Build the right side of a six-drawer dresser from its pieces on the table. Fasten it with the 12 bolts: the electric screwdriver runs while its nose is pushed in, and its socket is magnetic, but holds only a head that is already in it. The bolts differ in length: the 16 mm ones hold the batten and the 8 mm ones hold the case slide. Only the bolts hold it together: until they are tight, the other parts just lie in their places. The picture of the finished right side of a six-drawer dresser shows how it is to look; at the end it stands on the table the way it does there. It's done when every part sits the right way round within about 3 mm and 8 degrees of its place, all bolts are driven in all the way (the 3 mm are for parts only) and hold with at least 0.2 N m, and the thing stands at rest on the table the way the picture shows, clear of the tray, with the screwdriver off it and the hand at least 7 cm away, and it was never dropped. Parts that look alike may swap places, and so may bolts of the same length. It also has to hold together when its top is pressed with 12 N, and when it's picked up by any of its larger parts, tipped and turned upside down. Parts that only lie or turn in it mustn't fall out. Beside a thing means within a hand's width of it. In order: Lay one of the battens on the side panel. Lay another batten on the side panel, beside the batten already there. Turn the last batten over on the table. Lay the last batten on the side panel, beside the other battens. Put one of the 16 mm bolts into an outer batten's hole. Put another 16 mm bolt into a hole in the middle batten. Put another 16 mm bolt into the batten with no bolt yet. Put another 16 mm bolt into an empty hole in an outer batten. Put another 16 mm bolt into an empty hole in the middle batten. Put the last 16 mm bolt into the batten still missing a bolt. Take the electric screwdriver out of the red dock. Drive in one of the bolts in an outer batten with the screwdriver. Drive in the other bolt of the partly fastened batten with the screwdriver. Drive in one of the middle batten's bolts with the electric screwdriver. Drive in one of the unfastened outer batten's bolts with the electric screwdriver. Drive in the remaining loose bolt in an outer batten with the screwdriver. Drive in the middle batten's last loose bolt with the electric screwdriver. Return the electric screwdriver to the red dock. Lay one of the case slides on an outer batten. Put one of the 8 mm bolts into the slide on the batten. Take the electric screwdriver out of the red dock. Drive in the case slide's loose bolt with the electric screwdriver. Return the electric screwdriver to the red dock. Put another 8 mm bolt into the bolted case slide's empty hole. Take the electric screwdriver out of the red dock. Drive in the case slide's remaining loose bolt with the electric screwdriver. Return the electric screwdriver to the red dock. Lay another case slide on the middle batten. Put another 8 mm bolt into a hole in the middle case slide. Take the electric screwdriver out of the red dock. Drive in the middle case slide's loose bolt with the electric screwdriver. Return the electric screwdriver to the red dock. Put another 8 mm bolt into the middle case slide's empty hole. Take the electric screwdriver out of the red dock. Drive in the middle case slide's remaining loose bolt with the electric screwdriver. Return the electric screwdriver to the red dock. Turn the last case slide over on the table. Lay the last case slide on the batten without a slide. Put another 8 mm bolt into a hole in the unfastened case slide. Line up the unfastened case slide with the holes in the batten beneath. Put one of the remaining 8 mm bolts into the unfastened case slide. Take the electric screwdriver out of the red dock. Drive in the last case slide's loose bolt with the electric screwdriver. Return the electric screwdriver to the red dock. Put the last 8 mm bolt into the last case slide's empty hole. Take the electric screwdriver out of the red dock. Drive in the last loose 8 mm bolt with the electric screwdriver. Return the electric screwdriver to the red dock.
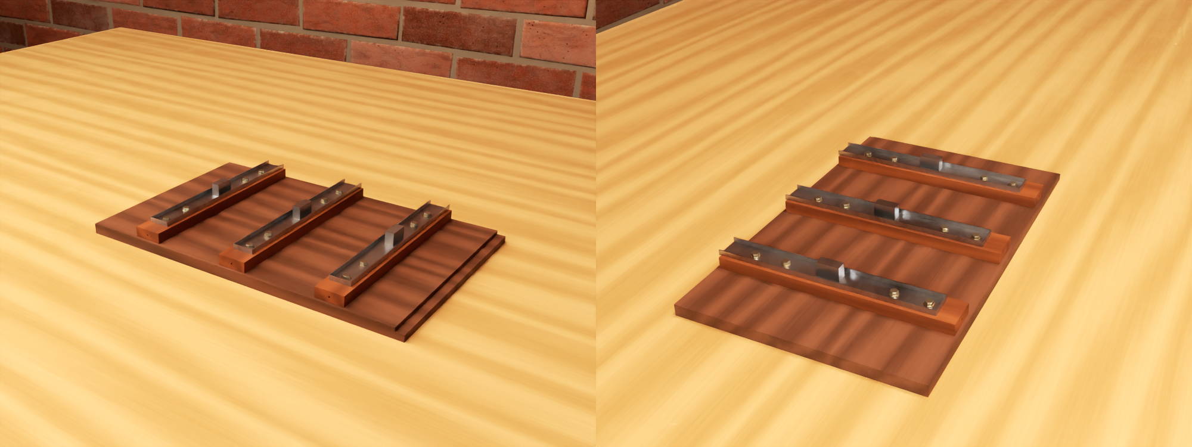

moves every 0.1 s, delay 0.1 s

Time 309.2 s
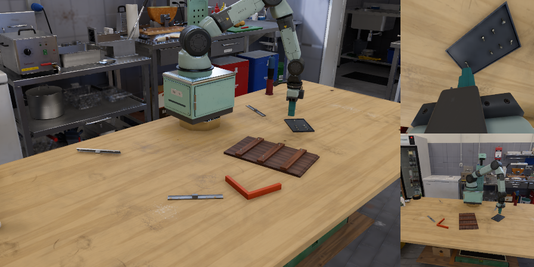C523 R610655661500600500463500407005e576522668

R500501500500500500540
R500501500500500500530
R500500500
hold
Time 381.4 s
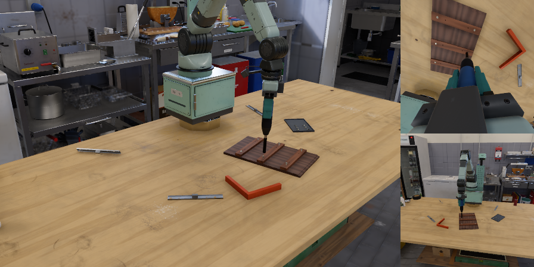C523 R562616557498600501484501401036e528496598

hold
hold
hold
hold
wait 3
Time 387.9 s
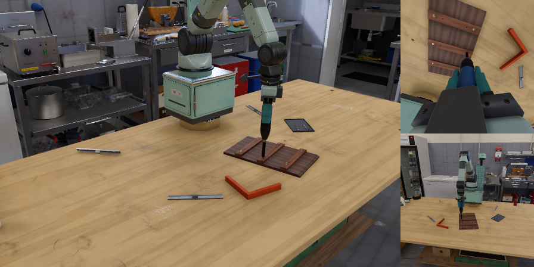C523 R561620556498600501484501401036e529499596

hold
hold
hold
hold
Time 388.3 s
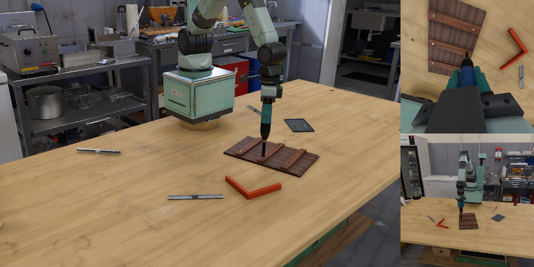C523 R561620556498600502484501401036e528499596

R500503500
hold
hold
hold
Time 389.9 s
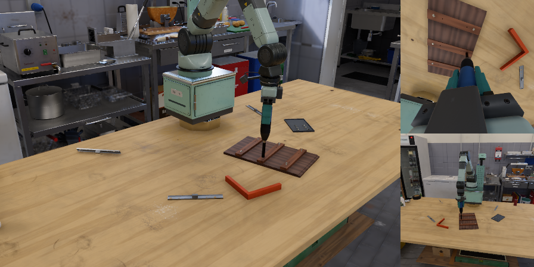C523 R561621556498600502484501401036e529499595

hold
hold
R500503501
hold
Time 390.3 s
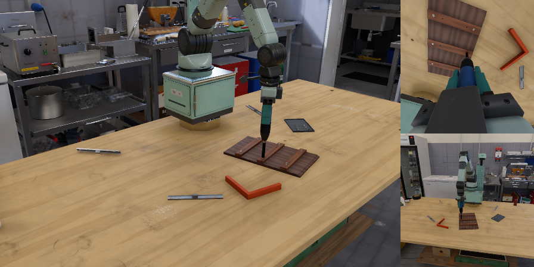C523 R561621556498600502484501401036e529499595

hold
hold
hold
hold
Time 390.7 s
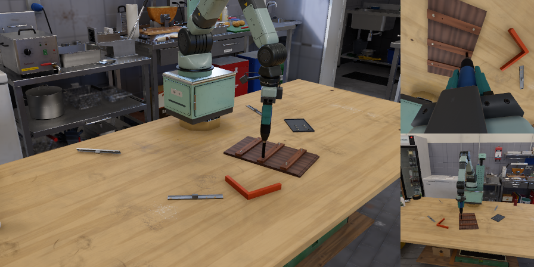C523 R561621556498600501484501401036e529499595

R499503500
hold
hold
R500503500
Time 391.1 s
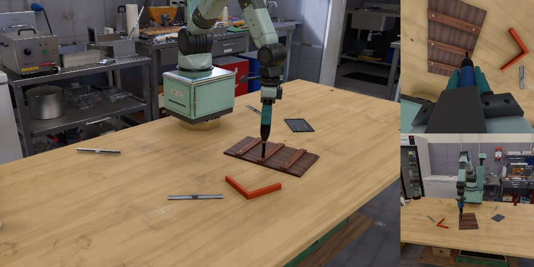C523 R561621556498600502484501401036e529499595

hold
hold
hold
hold
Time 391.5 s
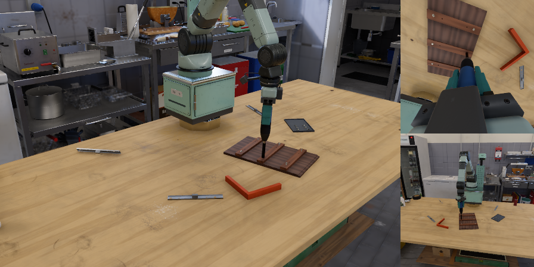C523 R561621556498600502484501401036e529499595

R499503500
hold
hold
hold
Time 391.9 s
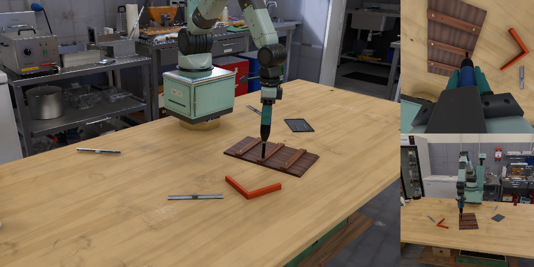C523 R561621556498600502484501401036e529499595

R500503500
hold
hold
hold
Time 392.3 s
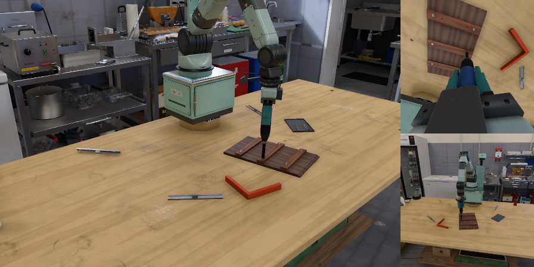C523 R561622556498600502484501401036e529500595

hold
hold
hold
hold
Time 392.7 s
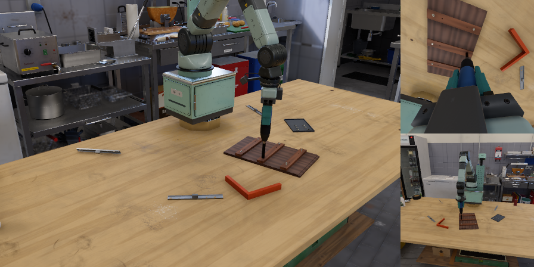C523 R561622556498600502484501401036e529500595

Re495502495
hold
R500502499500500501500
R503500499501500503500
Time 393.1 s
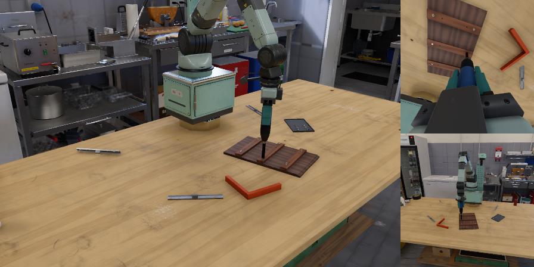C523 R561622556498600502484502401036e528500594

R508500495504500507500
R514502490508500511500
R518504488510500514500
R519505488510500514500
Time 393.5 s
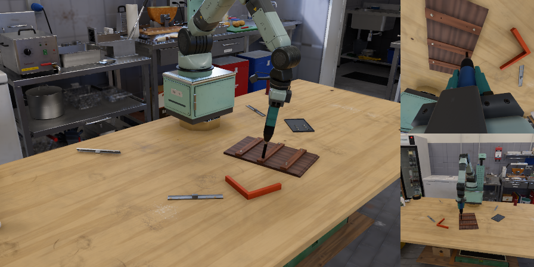C523 R566621552481597513483510402036e536509589

R517505490509500512500
R514505492507500509500
R509502495504500505500
R503498498502500501500
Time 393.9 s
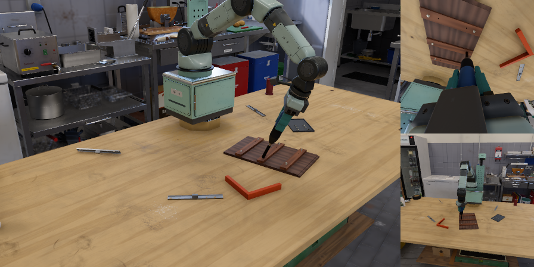C523 R572623549466591523481517403036e546523584

R500496499
hold
hold
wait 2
R500497500
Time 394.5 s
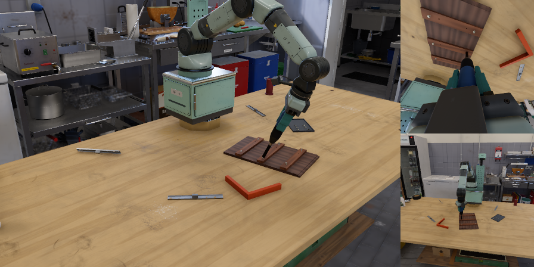C523 R572622548467591524481518404036e545523584

R500491500498500498500
R501486500496500494500
R506485496493500490500
R511486493490500487500
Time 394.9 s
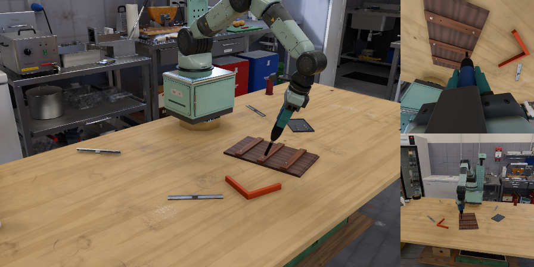C523 R573618548475595518482513403036e542516586

R514490492490500487500
R514494492491501487500
R511498494492501489500
R509499495493500492500
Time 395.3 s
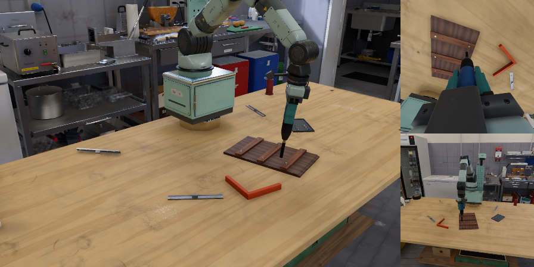C523 R579616544494600504483503401036e537509590

R508502495
R507504495499500498500
hold
hold
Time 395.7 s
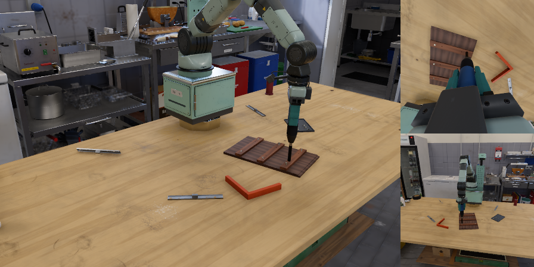C523 R581617543498600501483500401036e537509589

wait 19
R499500500
R498500500
R498500501
R498499501
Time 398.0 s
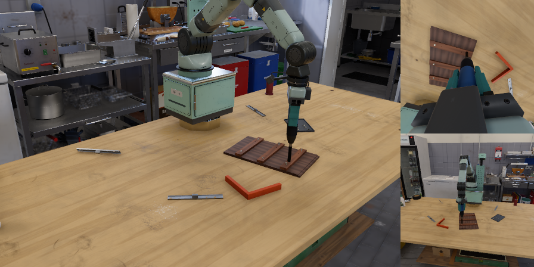C523 R581617543498600501483500401036e537509589

R498500500500500501500
R498500500
R498500501
hold
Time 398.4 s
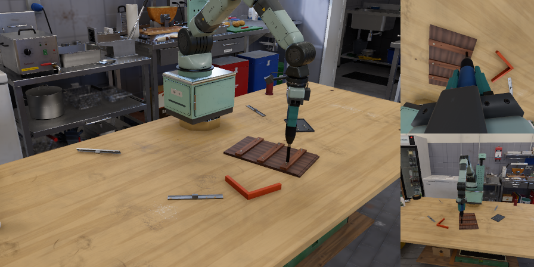C523 R580618543497600501483500401036e537509589

R498500500
R498500500
hold
R500500501
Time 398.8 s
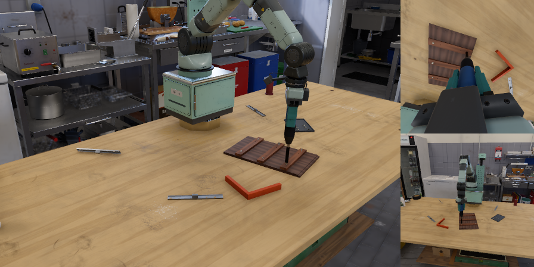C523 R579618543497600501483500401036e536509589

hold
R500500500
R500500500
R500501500
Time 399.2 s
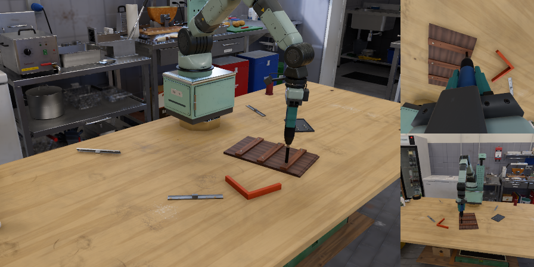C523 R579619543497600501483500401036e537509589

hold
R500500500
R500500500
R500500500
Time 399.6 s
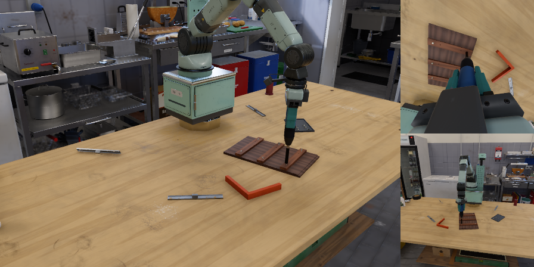C523 R579619543497600500483500401036e537509589

R500500500
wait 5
R500501500
R500502500
R500503500
hold
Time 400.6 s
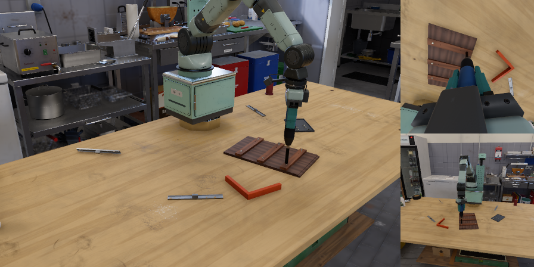C523 R579620543497600501483500401036e537510589

hold
R500503501
hold
R500503500
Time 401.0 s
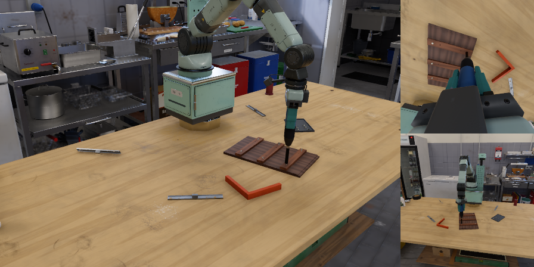C523 R579620543497600500483500401036e537510589

R500503500
hold
hold
R499503500
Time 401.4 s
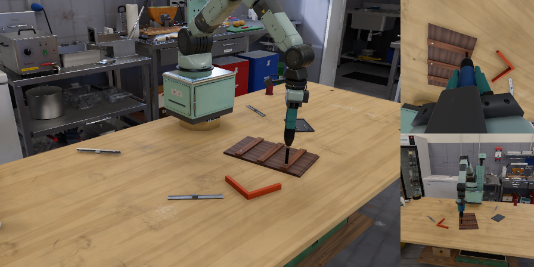C523 R579620543497600501483500401036e537510589

R498503500500500499500
hold
R499503501
hold
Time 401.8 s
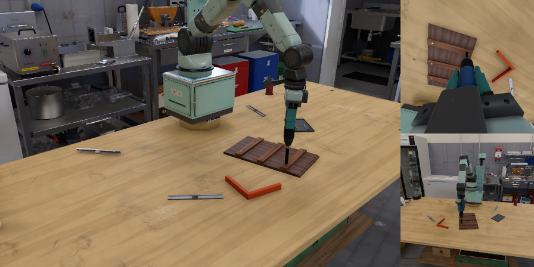C523 R579620543498600500483500401036e536509589

R500503500
R500503500
hold
hold
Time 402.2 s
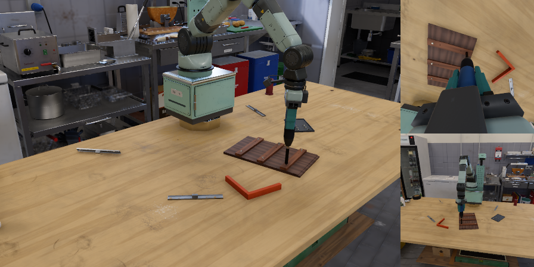C523 R579620543498600500483500401036e537510589

hold
R499504500
hold
hold
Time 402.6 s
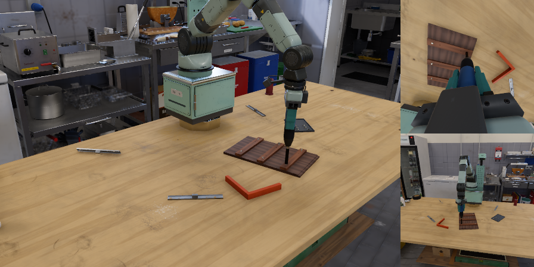C523 R579620543498600501483500401036e536510589

hold
hold
hold
hold
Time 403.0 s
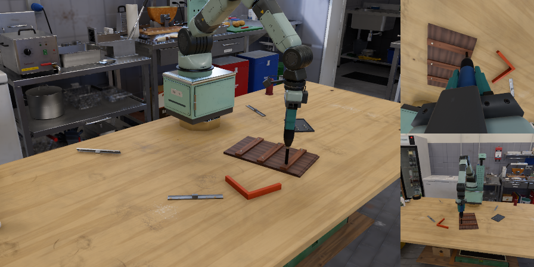C523 R579621543498600501483500401036e536510589

hold
hold
R500504500
hold
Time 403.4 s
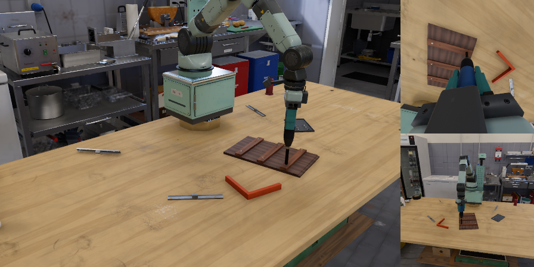C523 R579621543498600501483500401036e537510588

hold
hold
hold
hold
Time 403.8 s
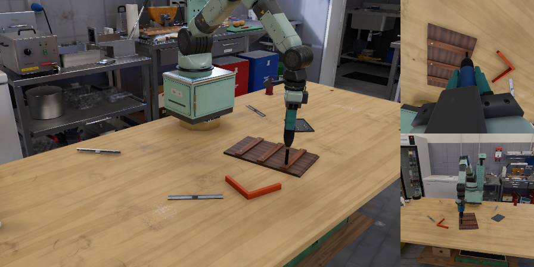C523 R579621543498600501483500401036e537510588

hold
hold
hold
hold
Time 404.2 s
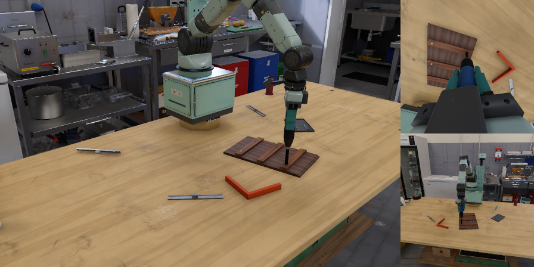C523 R579621543498600501483500401036e537510588

R499504501
hold
R500503500
hold
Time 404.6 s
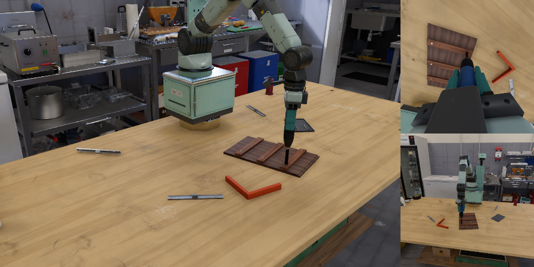C523 R579621543498600500483500401036e537510588

hold
hold
hold
hold
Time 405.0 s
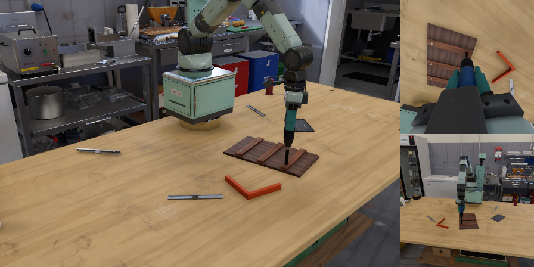C523 R579621543498600501483500401036e537510588

hold
R499503500
hold
hold
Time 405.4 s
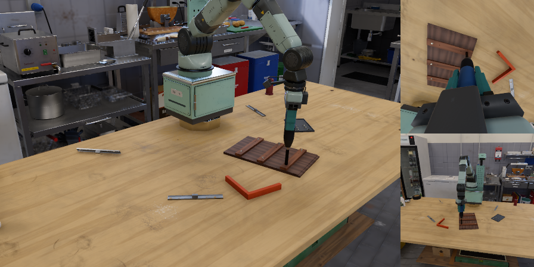C523 R579621543498600501483500401036e537510588

R500503501
hold
hold
R499503500
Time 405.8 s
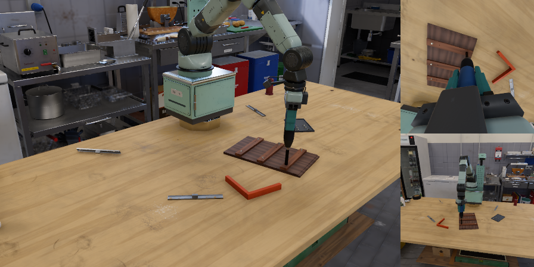C523 R579621543498600500483500401036e537510588

hold
hold
R500504500
hold
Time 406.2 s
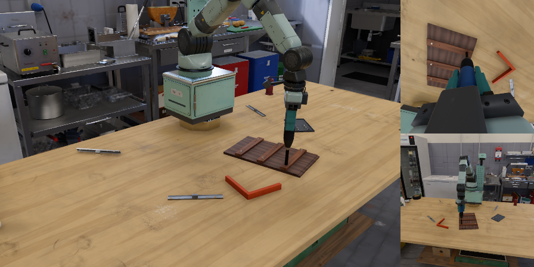C523 R579622543498600500484500401035e537510588

hold
R499502500
hold
R499503501
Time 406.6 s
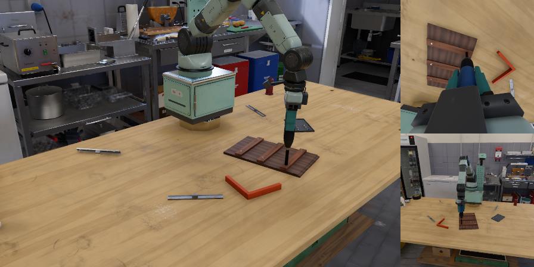C523 R579622543498600501483500401036e537510588

hold
hold
hold
hold
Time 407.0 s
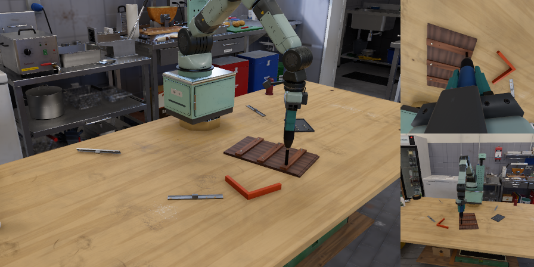C523 R579622543498600500483500401036e537510588

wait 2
R500503500
R503502502499500502500
R506501506496500505500
R510501512492500507500
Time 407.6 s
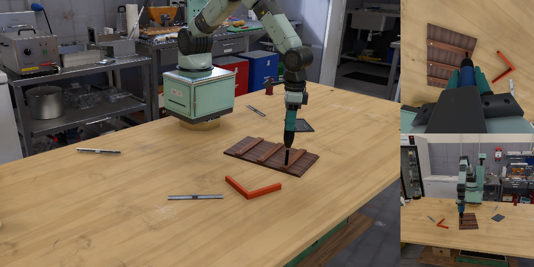C523 R580621544496600499483498401036e540510591

R512503517489500509500
R514505519487500510500
R514505519487500510500
R512505515489500508500
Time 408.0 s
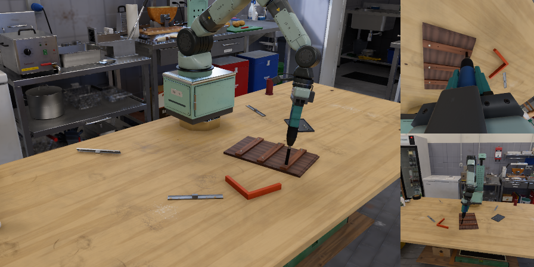C523 R585622551481596479485476404035e555510605

R510505511492500506500
R506501505496500503500
R501497501
hold
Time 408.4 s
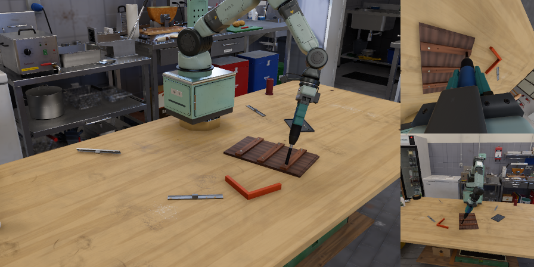C523 R588623555473591469488465407035e561512611

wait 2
R500498500
hold
R501495501500500499500
R502487501503500498500
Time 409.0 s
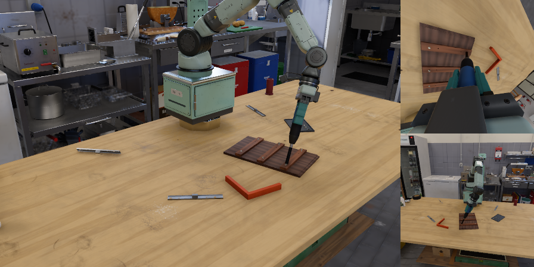C523 R588623555474592470487466407035e560511611

R505482505506500496500
R512484514510500492500
R518488521513500490500
R520493522514500490500
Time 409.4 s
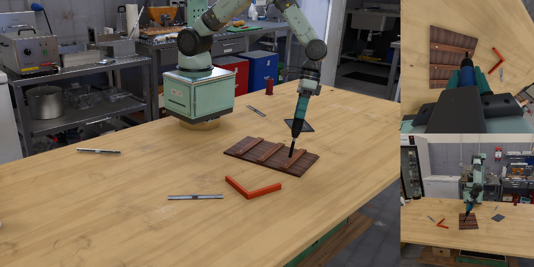C523 R592616559482597481485478404035e553506608

R520496521513500490500
R516499519511500492500
R513501516508500494500
R510504513
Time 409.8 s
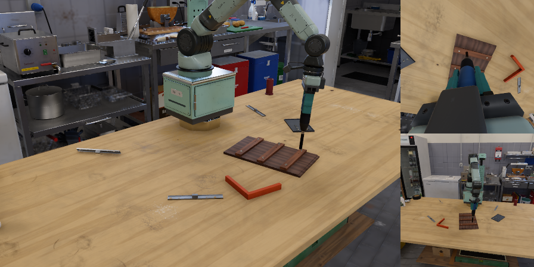C523 R599615567495600499483498401035e549506603

R507505509
hold
hold
hold
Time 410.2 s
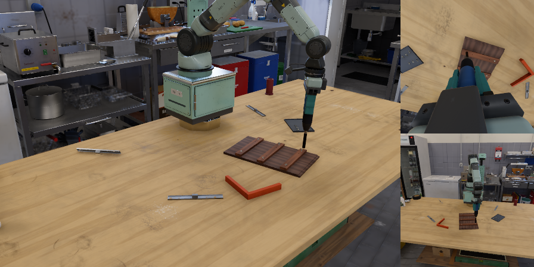C523 R602617571496600500483500401035e550506604

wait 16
R499500500
R499500501500501500500
R499500501
R499500501
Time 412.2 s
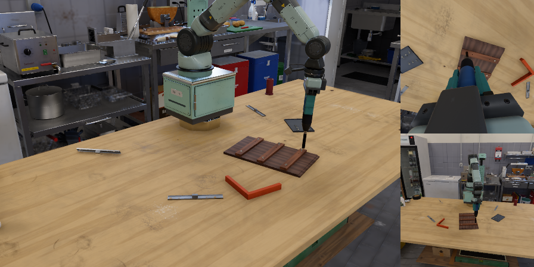C523 R601617571496600500482500402035e550506604

R498500500
R498500500
R498500501500500501500
R499500501
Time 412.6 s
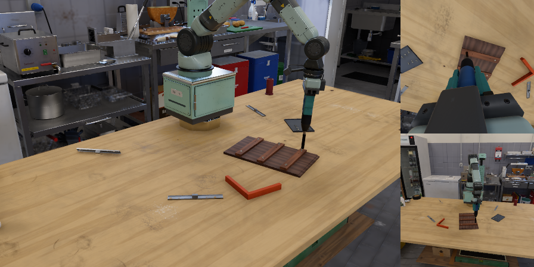C523 R600618571496600500482500402035e550506604

R500500500
R500501500
hold
R500500500
